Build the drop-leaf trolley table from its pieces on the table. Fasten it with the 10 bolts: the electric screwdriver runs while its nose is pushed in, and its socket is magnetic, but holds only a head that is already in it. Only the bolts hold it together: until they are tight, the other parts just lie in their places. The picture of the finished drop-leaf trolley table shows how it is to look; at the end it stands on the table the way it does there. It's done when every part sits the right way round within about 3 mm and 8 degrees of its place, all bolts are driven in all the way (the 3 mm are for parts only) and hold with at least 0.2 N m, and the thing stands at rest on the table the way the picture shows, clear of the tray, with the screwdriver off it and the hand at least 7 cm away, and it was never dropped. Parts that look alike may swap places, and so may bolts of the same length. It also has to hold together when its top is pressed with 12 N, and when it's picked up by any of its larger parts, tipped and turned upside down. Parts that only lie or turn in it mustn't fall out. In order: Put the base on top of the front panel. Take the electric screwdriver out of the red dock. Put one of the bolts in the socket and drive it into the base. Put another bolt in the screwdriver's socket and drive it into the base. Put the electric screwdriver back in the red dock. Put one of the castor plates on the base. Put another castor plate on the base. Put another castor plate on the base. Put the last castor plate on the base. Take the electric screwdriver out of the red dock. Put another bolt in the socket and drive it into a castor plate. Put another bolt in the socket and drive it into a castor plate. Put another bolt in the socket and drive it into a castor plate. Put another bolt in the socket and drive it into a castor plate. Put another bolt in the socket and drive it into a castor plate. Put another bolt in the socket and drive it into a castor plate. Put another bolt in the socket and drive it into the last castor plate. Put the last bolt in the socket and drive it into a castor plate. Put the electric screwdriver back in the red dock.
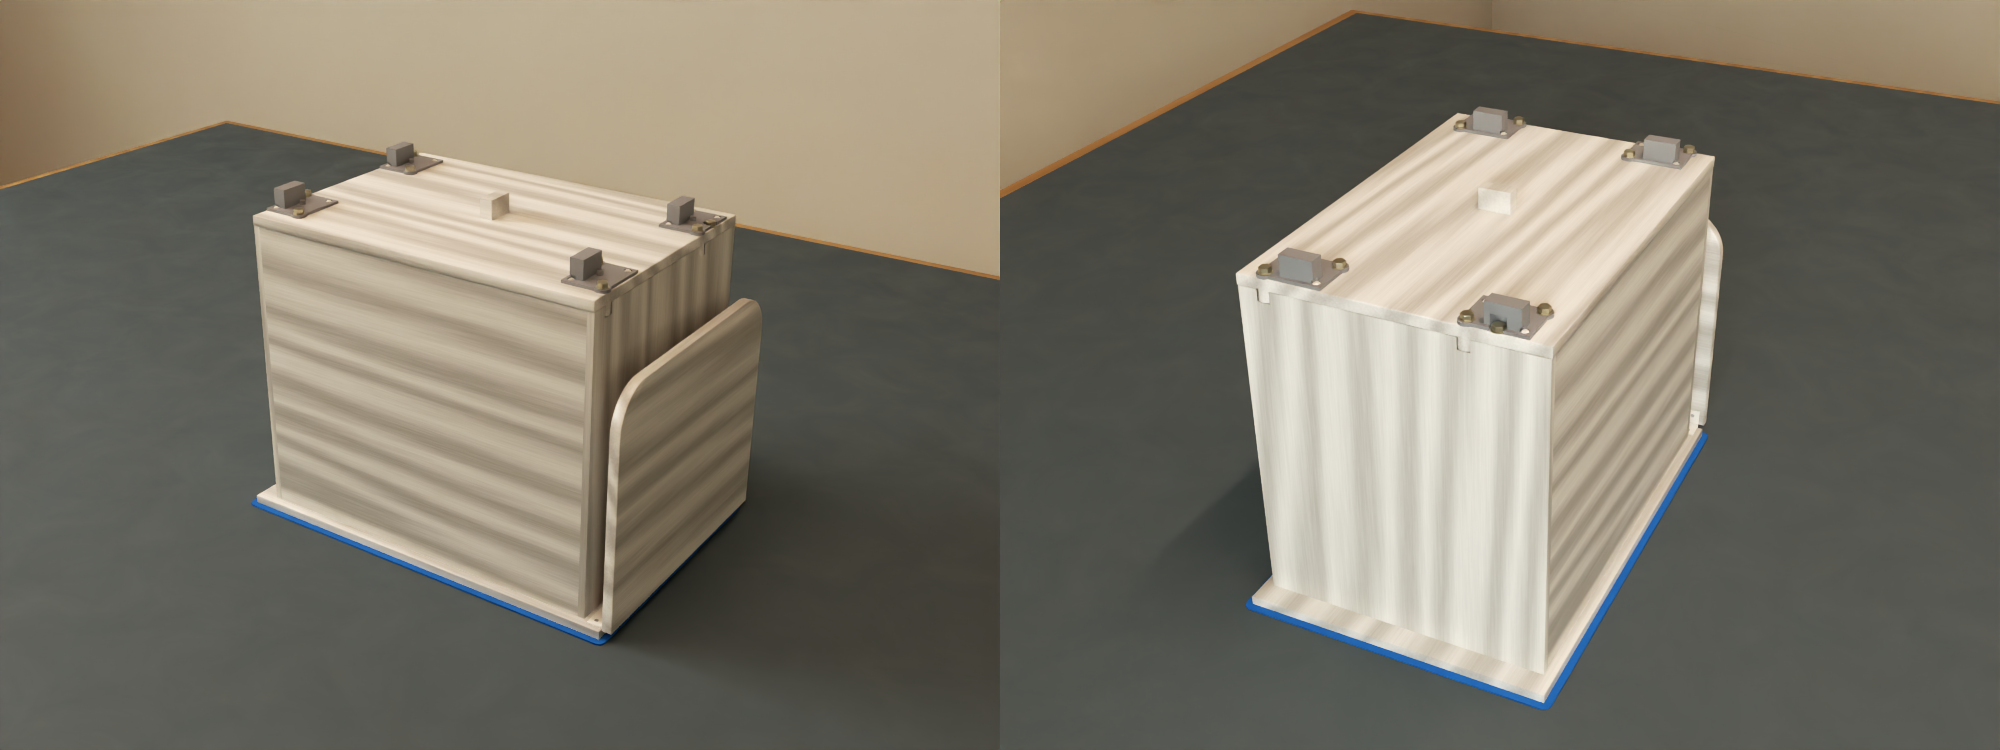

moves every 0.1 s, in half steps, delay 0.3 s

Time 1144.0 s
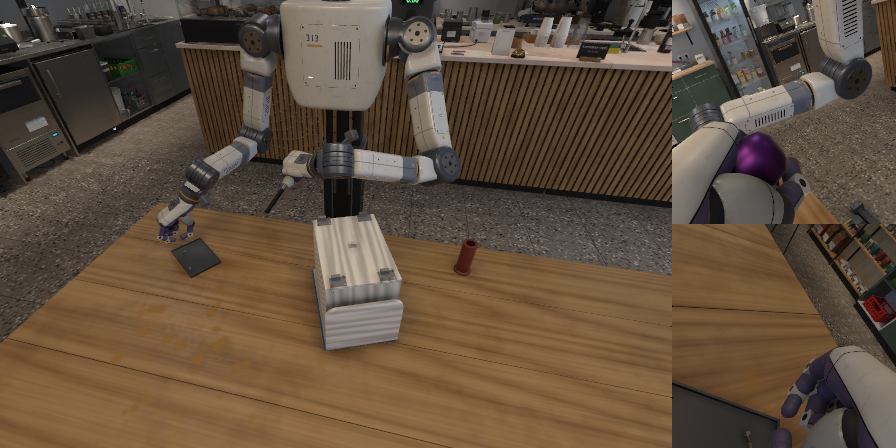C538 R382666438493600494410491458003t518534606i518560608m507544574r491540566l479539560e429626533 L477619451488587547583535457000t536435602i520465571m505465570r491468563l478469561e570610450

R505502502495542498500e492500477
R505504502495538498500e496500476
R503502503497532497500e497500477 Lt498495496
R503502503497524497500e495500483
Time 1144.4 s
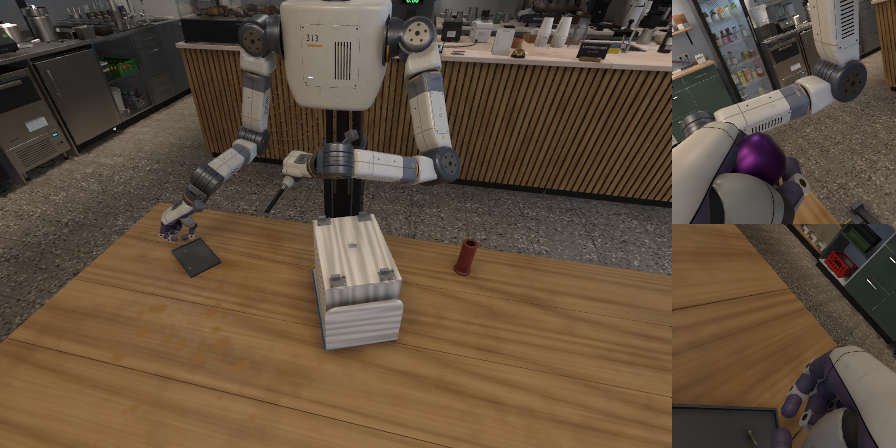C538 R383667439493599492401492486003t518534606i518560608m507544574r491540566l479539560e428626529 L477619451488587547583535457000t536435602i520465571m505465570r491468563l478469561e570610450

R503500501499518498500e491500489
R500500500500510500500
R500500500500504500500 Lm502490486
Lt498496498
